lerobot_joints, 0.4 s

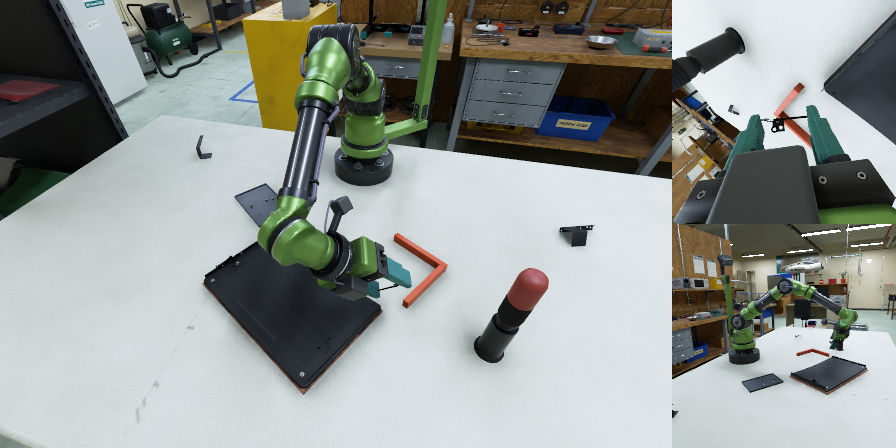R joints 45 51 4 70 2 102 -52, 428 -220 95, 15 67 -72, -48 -59 -65, 53. Camera 678 -441 542, -65 33 -69, 47 88 -2
{"j1.pos": 45.2, "j2.pos": 51.2, "j3.pos": 4.0, "j4.pos": 69.9, "j5.pos": 2.5, "j6.pos": 101.8, "j7.pos": -52.5, "grip.pos": 56}

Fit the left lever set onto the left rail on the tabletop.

{"j1.pos": 50.6, "j2.pos": 49.0, "j3.pos": 7.8, "j4.pos": 71.0, "j5.pos": 5.4, "j6.pos": 85.6, "j7.pos": -71.8, "grip.pos": 50}
